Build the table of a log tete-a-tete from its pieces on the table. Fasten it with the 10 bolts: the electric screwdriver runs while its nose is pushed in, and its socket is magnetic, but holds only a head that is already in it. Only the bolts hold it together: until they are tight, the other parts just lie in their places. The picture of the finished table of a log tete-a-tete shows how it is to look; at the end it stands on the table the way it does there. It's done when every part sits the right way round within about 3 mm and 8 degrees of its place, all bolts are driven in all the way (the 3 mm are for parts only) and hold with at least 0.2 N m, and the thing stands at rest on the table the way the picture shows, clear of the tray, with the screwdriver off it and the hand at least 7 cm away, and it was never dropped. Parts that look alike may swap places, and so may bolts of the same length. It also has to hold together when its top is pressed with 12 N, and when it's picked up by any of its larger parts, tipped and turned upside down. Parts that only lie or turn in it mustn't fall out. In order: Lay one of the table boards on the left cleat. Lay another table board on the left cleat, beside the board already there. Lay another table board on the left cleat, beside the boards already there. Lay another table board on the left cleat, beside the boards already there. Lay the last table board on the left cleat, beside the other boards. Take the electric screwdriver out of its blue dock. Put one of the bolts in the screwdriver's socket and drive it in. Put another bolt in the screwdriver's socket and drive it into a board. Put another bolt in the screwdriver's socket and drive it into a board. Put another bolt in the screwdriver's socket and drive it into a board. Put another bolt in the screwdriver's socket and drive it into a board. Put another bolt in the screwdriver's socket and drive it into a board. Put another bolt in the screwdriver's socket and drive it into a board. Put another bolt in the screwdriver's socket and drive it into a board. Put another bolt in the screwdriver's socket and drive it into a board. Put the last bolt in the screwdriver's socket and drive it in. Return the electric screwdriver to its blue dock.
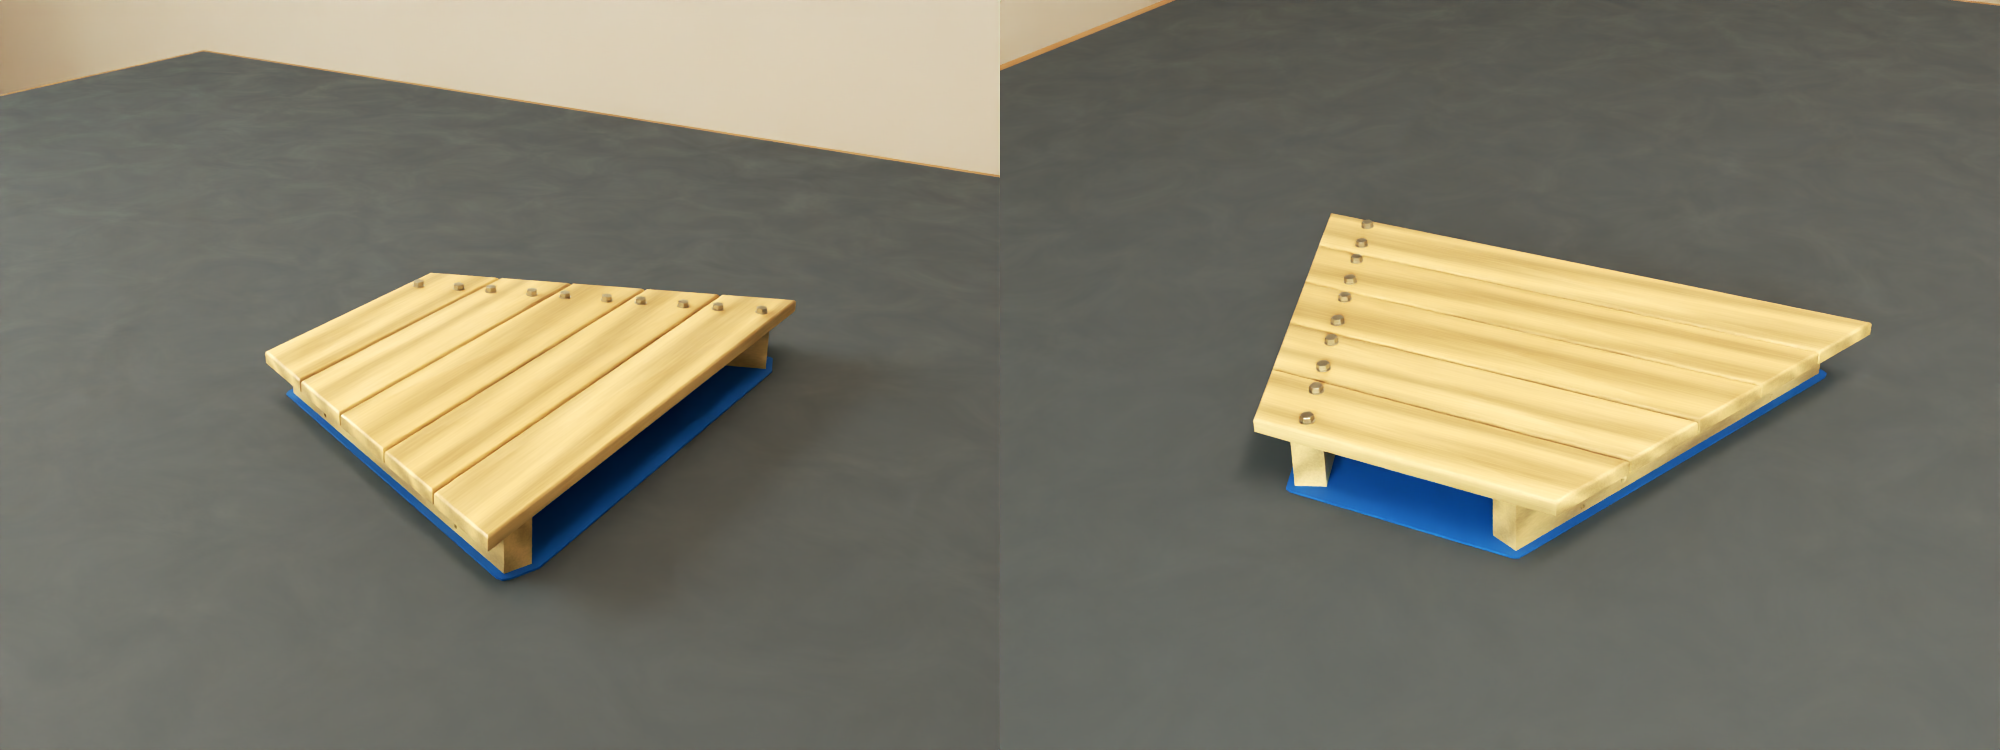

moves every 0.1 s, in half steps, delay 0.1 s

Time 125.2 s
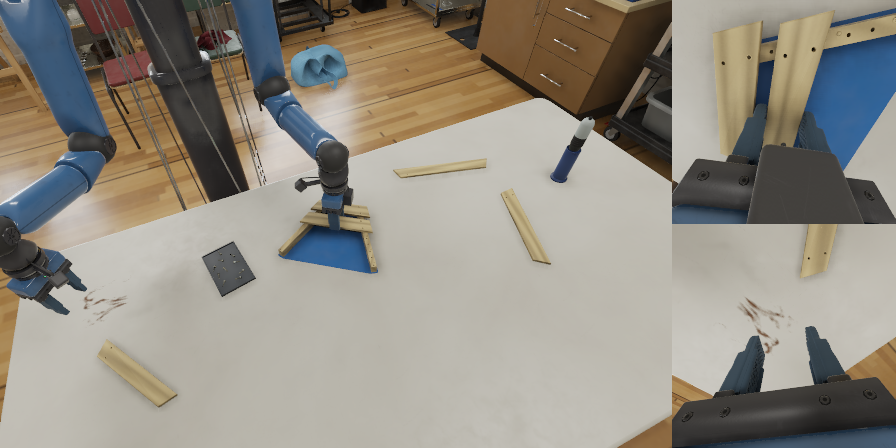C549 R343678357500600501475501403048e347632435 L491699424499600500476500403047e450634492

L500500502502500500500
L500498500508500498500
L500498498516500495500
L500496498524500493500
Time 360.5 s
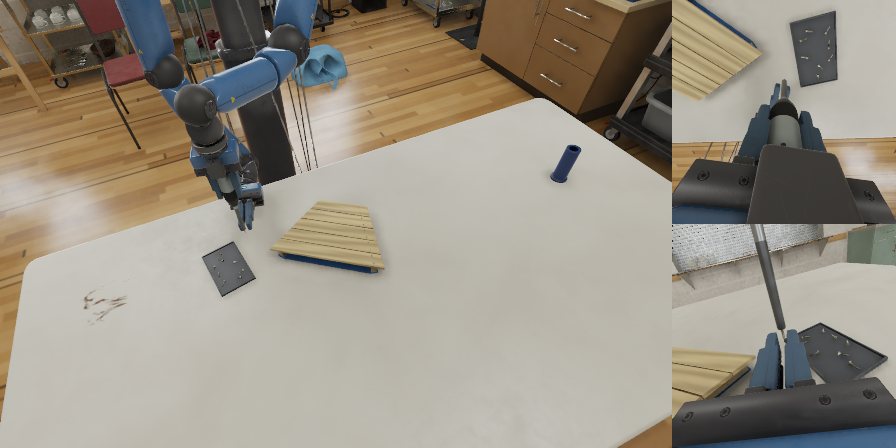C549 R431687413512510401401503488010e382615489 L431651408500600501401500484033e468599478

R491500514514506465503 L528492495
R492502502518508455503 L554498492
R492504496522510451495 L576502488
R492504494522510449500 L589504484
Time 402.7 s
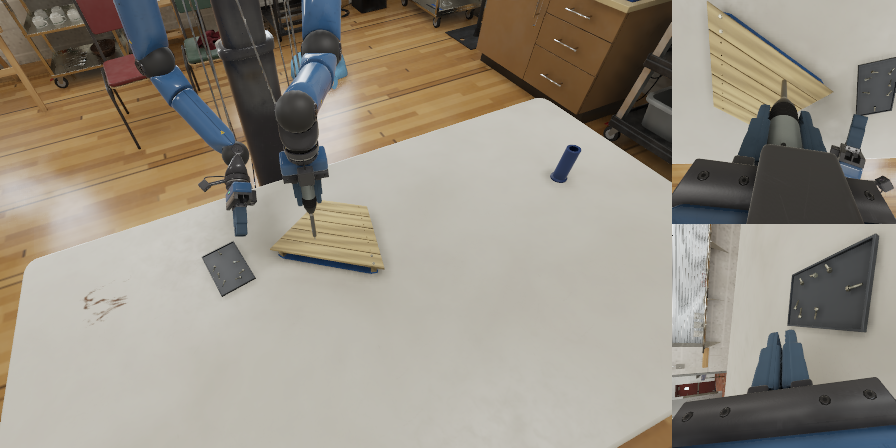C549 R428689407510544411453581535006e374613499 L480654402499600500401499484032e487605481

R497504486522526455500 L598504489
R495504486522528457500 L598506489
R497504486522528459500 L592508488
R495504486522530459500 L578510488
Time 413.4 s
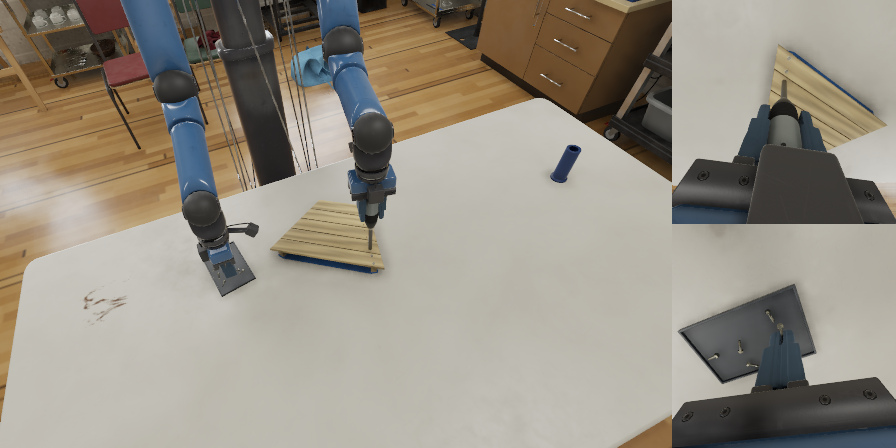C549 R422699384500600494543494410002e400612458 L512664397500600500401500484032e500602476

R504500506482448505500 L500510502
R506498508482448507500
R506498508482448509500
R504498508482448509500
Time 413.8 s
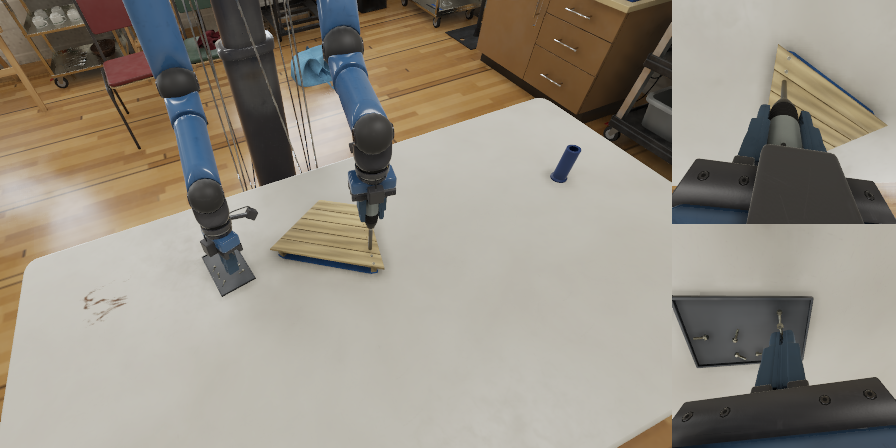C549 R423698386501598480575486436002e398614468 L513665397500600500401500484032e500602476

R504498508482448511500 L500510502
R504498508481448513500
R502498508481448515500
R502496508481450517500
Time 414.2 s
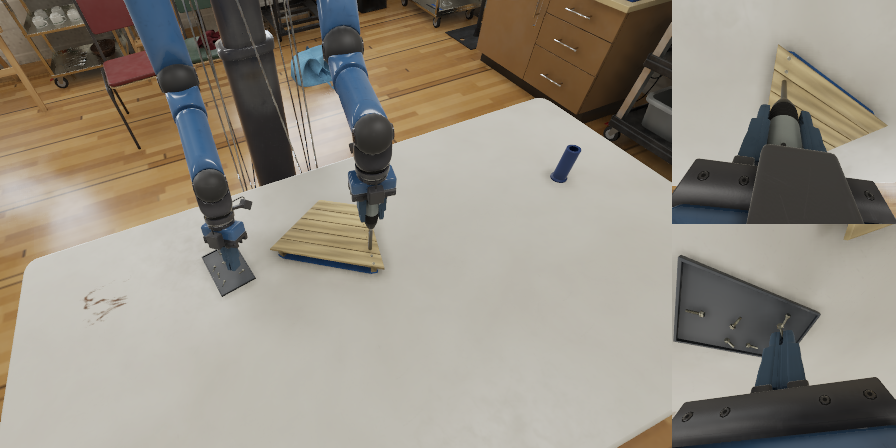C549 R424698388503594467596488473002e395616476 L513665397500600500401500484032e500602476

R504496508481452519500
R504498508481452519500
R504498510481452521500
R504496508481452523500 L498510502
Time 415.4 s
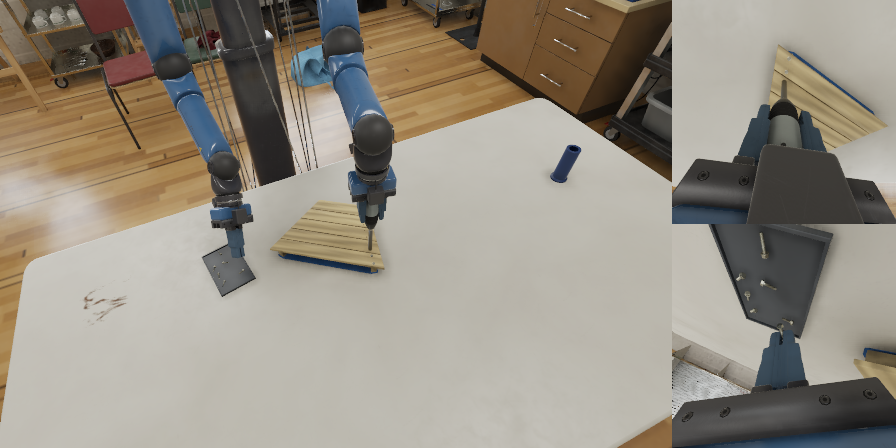C549 R427695394508574433559551563002e386615494 L513665397500600500401500484032e500602476

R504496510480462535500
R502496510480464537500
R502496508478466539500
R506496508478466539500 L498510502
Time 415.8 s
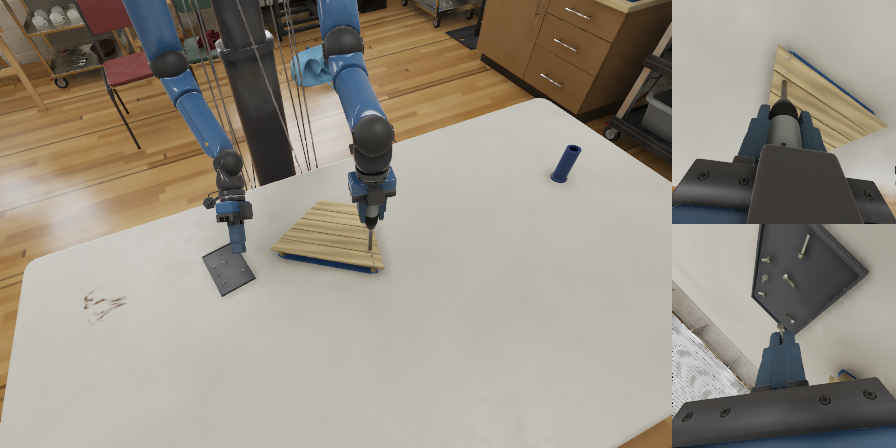C549 R428694397508564424522573564002e383615497 L513666397500600501401500484032e500601476

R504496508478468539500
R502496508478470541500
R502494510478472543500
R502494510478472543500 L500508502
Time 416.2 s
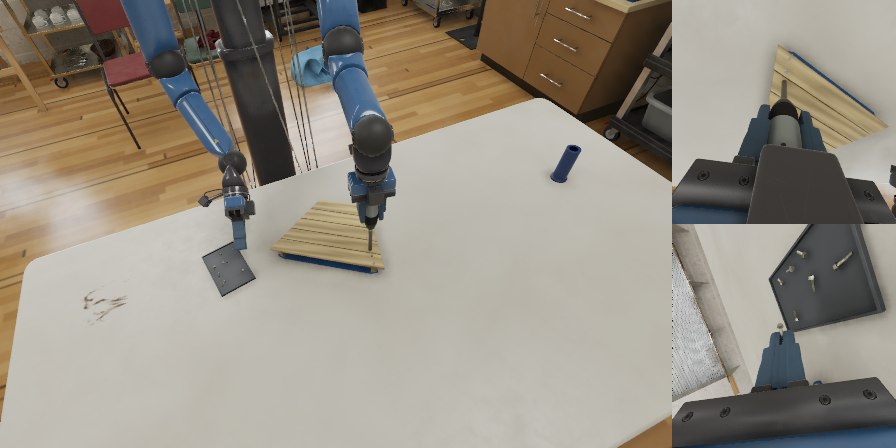C549 R429693399510553416482584551002e381615497 L512666397500600500401500484032e500601476

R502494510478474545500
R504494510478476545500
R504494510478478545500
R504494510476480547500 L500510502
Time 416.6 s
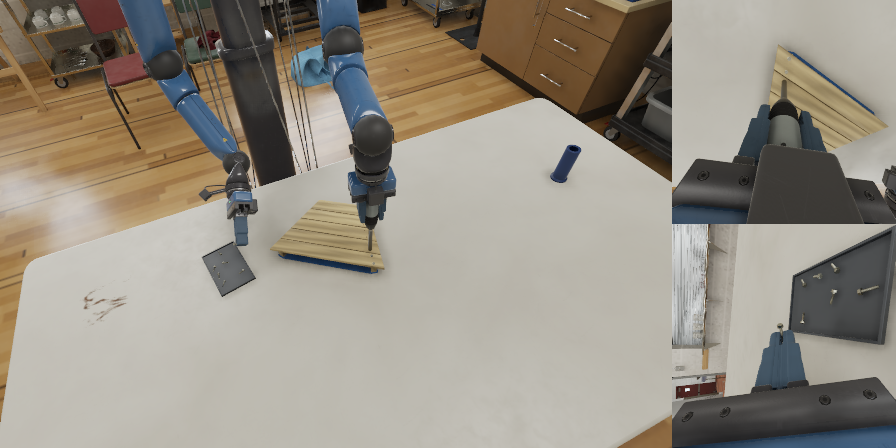C549 R429692402510542410445578530002e380615497 L512666397500600500401500484032e500602476

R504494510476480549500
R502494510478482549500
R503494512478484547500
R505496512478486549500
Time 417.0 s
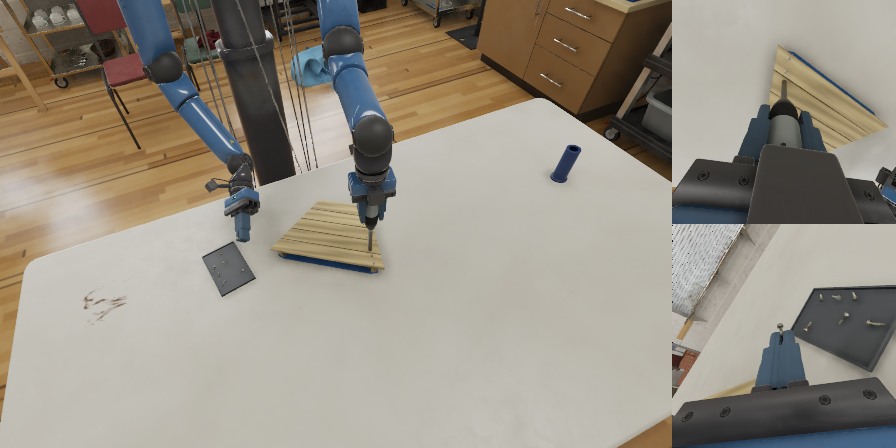C549 R430690405511527404414551504002e381615493 L513666397500600500401500484032e500602476

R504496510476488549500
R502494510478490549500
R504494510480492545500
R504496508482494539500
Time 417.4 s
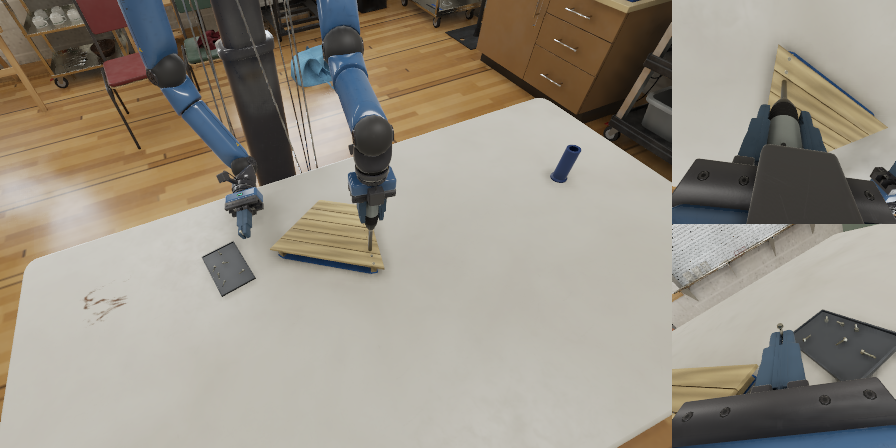C549 R430689407511516402402520492002e383616490 L513666397500600500401500483032e500602476

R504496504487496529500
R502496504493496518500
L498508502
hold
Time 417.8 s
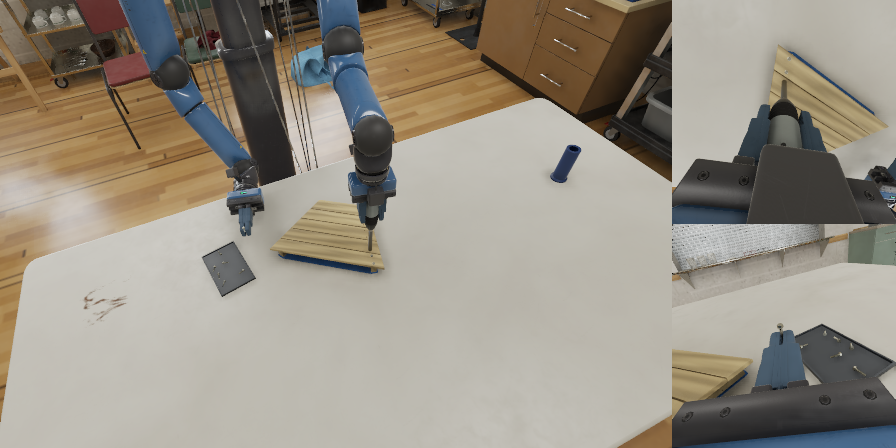C549 R431688408512509401401500487002e386616488 L513666397500600500401500484032e500602476

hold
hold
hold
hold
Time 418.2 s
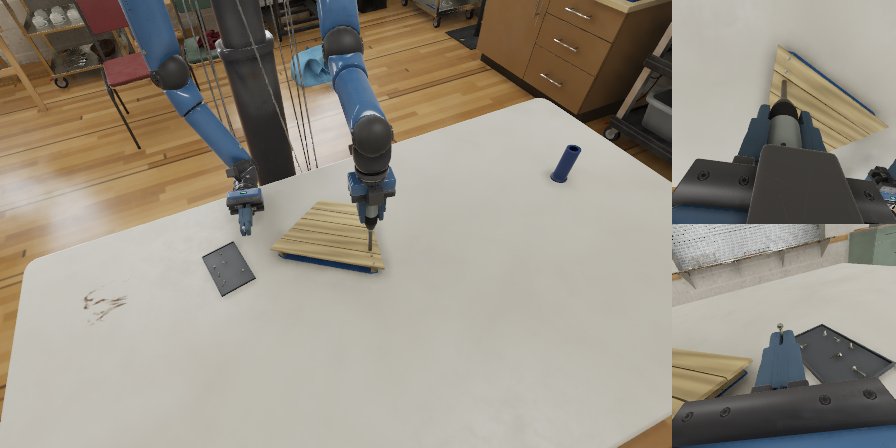C549 R431688408512509401401500487002e386616488 L512666397500600500401500484032e500602476

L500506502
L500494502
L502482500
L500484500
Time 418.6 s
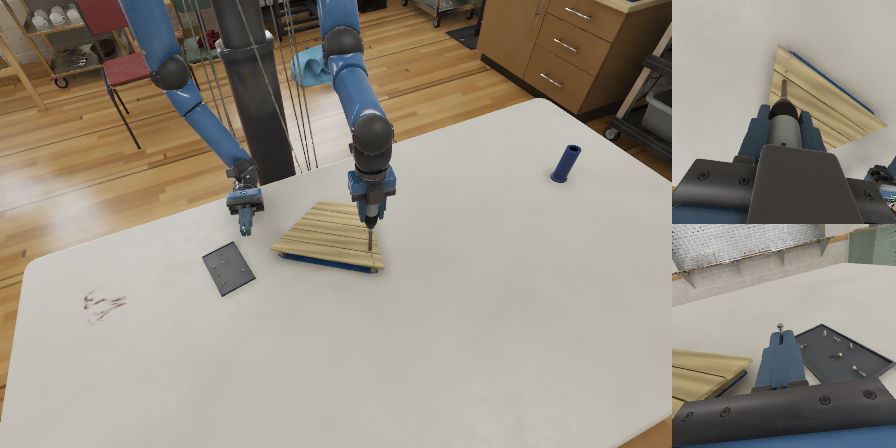C549 R431689408512509401401500488002e386616488 L512665398500600500401500484032e500602476

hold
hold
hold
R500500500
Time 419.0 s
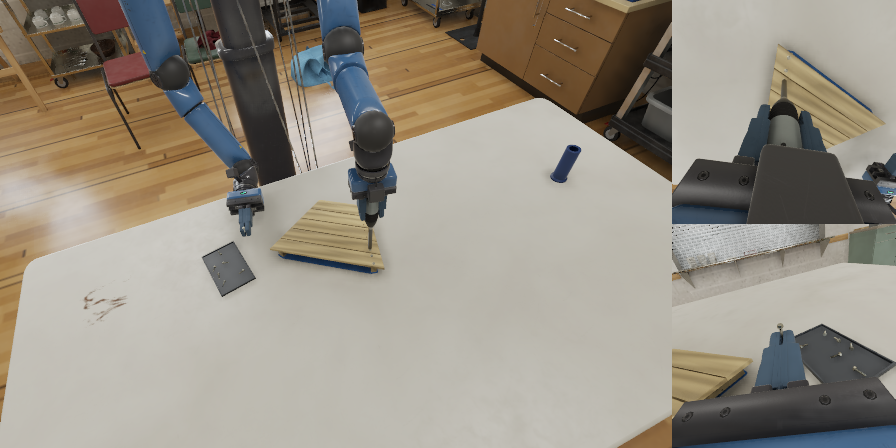C549 R431688408512509401401500488002e386616488 L512663397500600500401500484032e500602476

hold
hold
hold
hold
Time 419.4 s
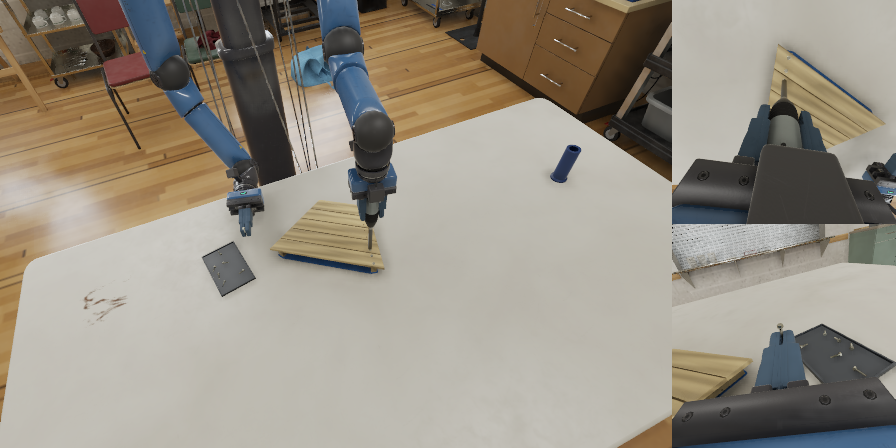C549 R431689408512509401401500488002e386616488 L513663397500600500401500484032e500602476

hold
hold
hold
hold
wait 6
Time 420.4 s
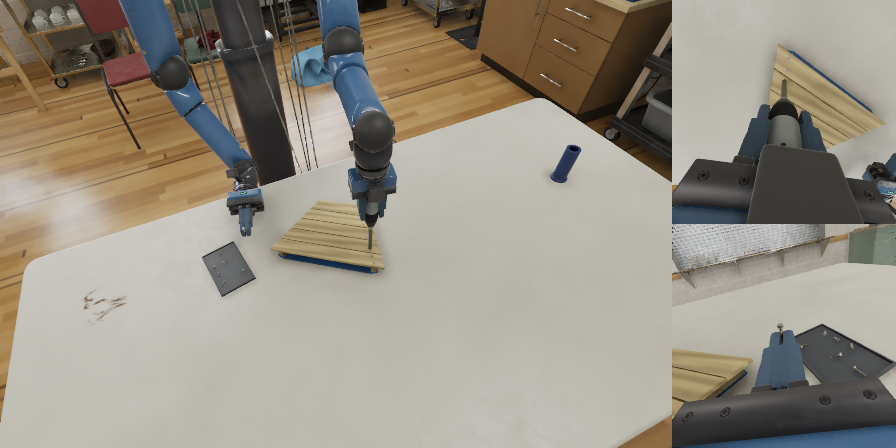C549 R431689408512509401401500487002e386616488 L513663397500600500401500484032e500602476

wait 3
L500494500
L498486500
L488476503
L470468505
L448468506
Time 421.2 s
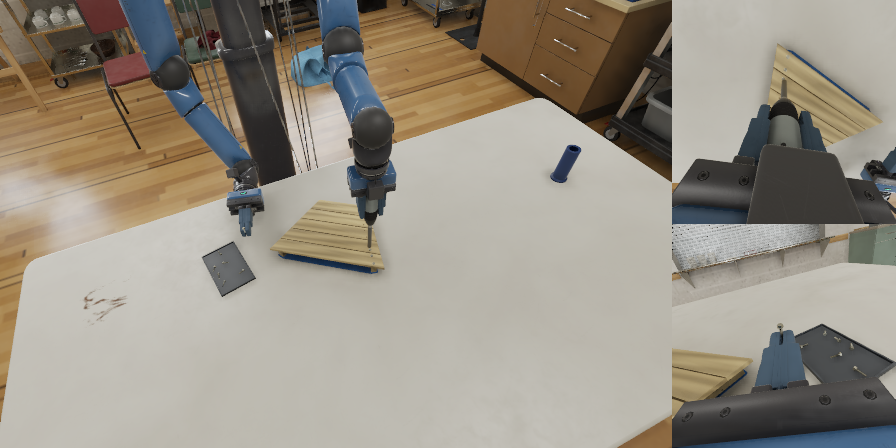C549 R431689408512509401401500487002e386616488 L511661398500600500401500484032e499602477

L424476510
L410482512
L406484512
L406482512
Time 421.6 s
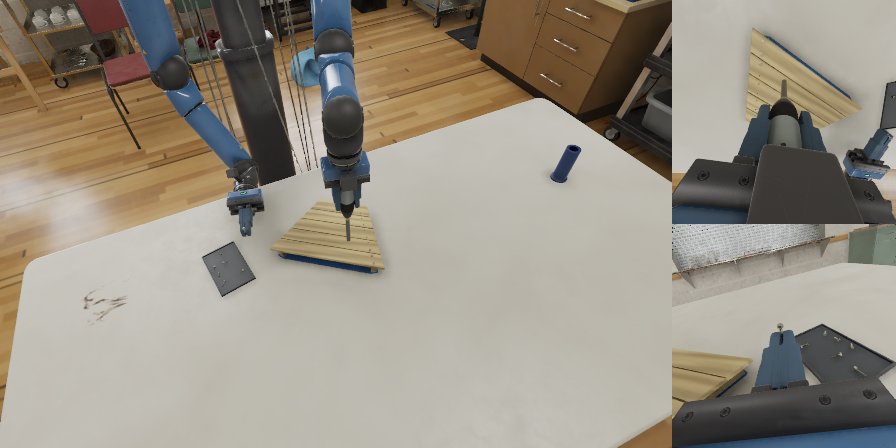C549 R431689408512509401401500488002e386616488 L496656399500600500401500484032e493604479

L406482512
L406482512
L406482512
L408482512
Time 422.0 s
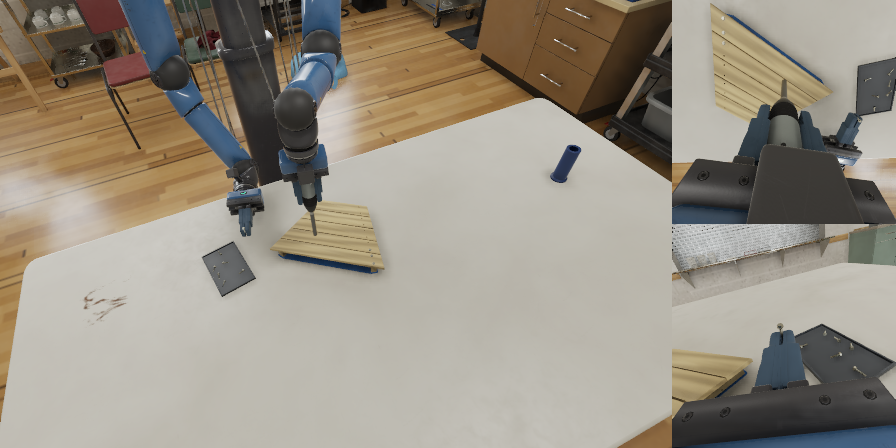C549 R431689408512509401401500488002e386616488 L475652402500600500401500484032e486604480

L408482512
L408482512
L408484512
L412488512
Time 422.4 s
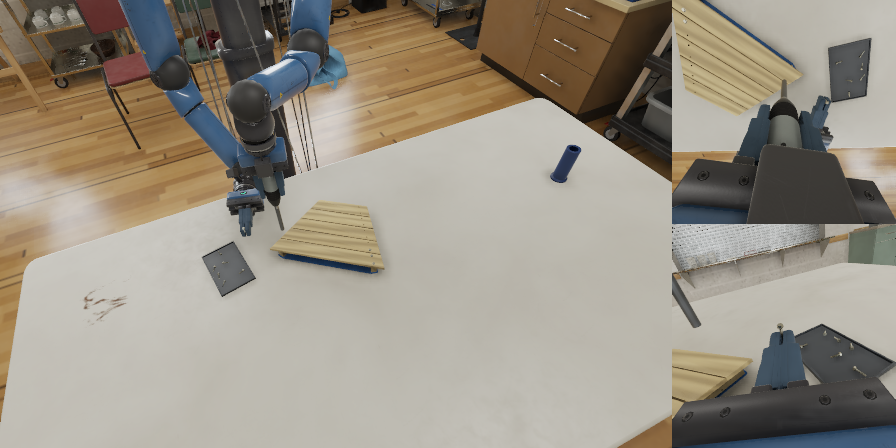C549 R431689408512509401401500488002e386616488 L454648405500600500401500484032e478603480

L420488510
L434492509
L452498508
L468502505
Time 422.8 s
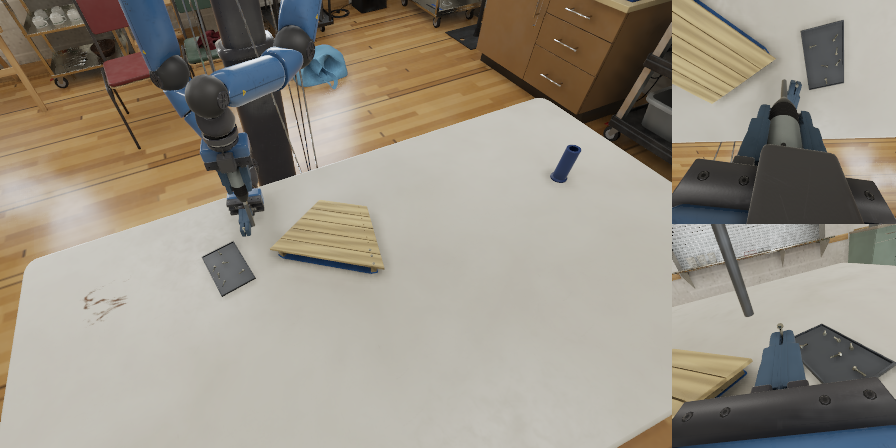C549 R431689408512509401401500488002e386616488 L437647407500600501401500484032e470600478

L480504503
L490502502
hold
hold
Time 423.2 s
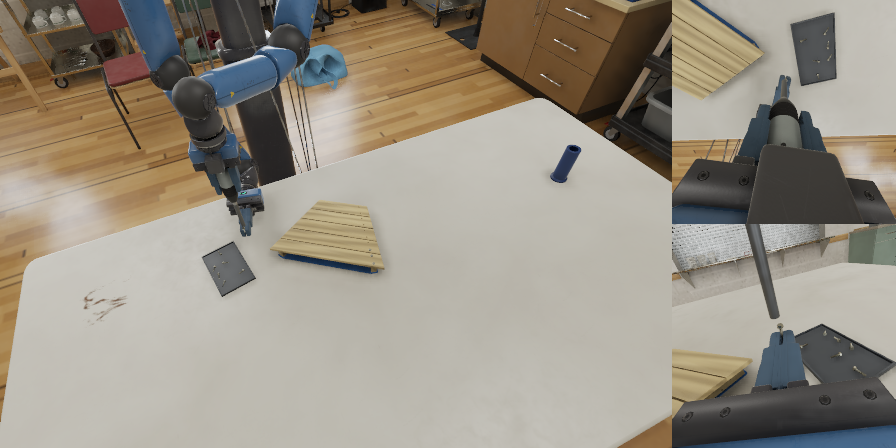C549 R431689408512509401401500488002e386616488 L431648408500600501401500484032e468599478

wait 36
L498498500
L498502500
L496504500
L496504500
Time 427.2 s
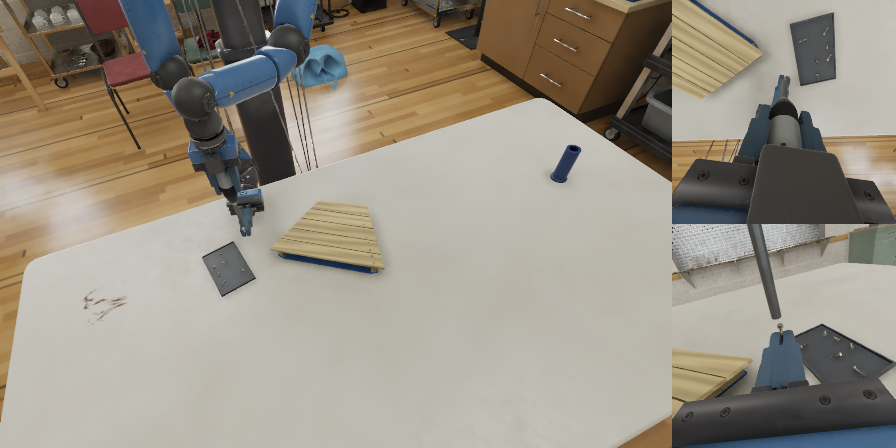C549 R431689408512509401401500488002e386616488 L431648408500600501401500484032e468599478

L498504500
L500504500
L500502500
L500500502
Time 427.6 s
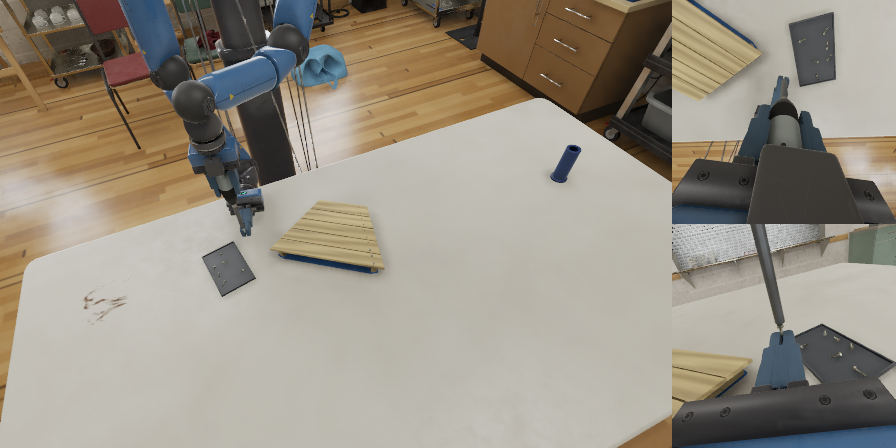C549 R431689408512509401401500488002e386616488 L431650407500600501401500484032e468599478

L500500502
L500502502
L500504502
L500506502
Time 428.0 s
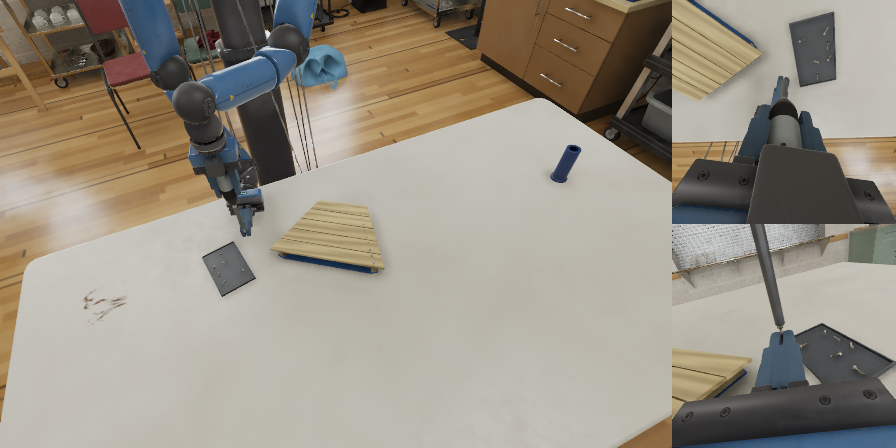C549 R431689408512510401401500487002e386616488 L431650407500600500401500484032e468599478

L500508502
L500510502
L500512502
L500512502
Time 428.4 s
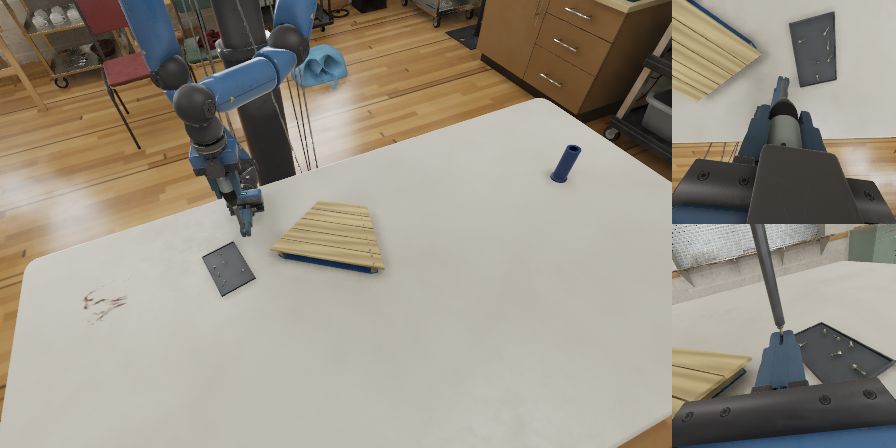C549 R431689408512510401401500488001e386616488 L431651407500600501401500484032e468599478

L502512502
hold
L500506502
L500502502
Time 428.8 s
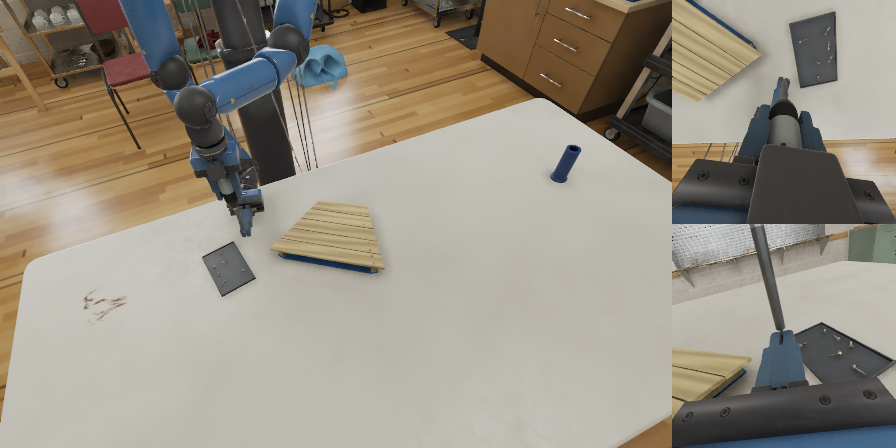C549 R431689408512510401401500488002e386616488 L431652407500600501401500484032e468599478

L500500502
R500496502498500500500 L498498502
hold
hold
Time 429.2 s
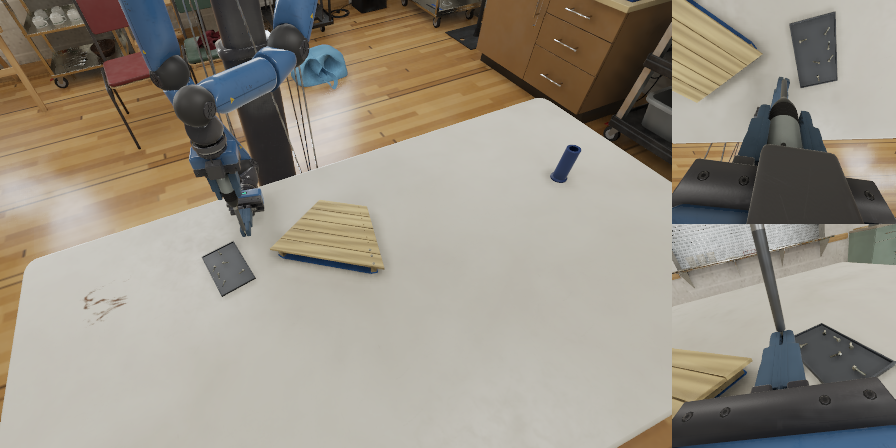C549 R431689408512510401401500488002e386616488 L431652407500600501401500484032e467599478

R500498500
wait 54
R502498500498500500514
R502498500498500500507
hold
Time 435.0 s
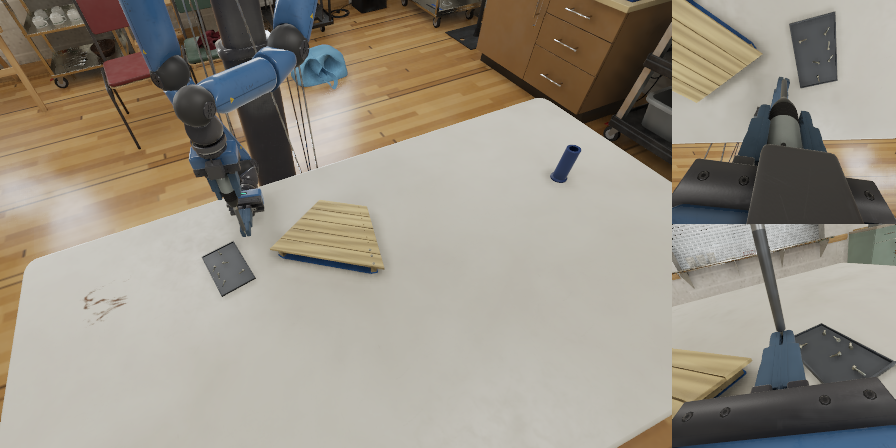C549 R431689408512509401401500488002e386616488 L431652408501600500401501484032e467599478

hold
hold
R498500502
hold
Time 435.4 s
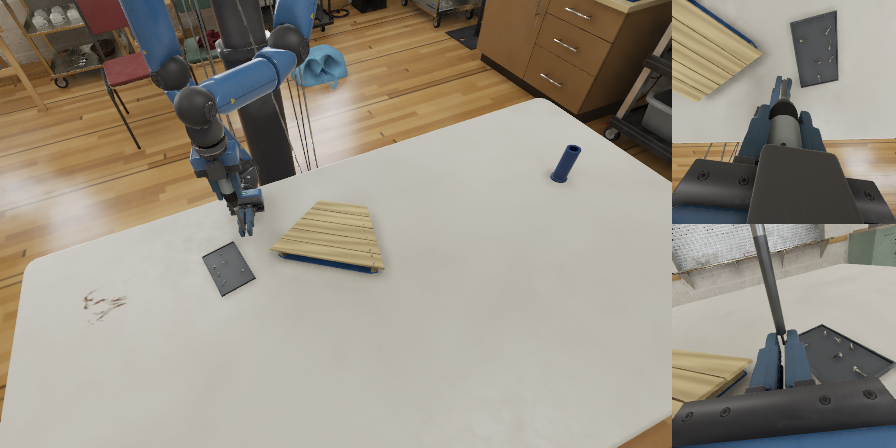C549 R431689408512509401401500488010e387616488 L431652408500600501401500484032e468599478

hold
R500500502
R498498506
R497498516502500500500
R495496526502500498500
